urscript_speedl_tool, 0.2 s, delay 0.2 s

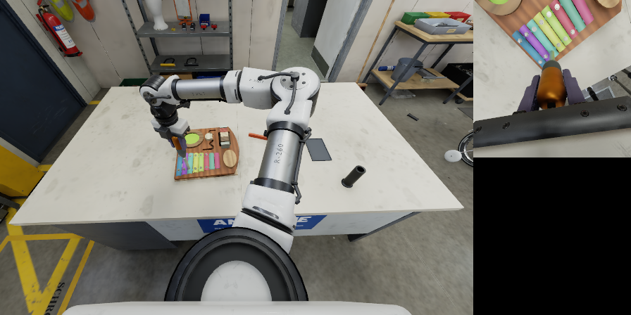R -216 488 440, 1 100 0, 94 -1 -34, 34. Base. Head 0 52. Camera 683, 0 79 62, 100 0 0

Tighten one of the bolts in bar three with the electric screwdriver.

speedl(in_tool([0.001, 0.000, -0.003, 0.00, 0.00, 0.00]), a=5)
rq_move(255)
set_base([0.000, 0.000, 0.00])
set_head([0.00, 0.00])
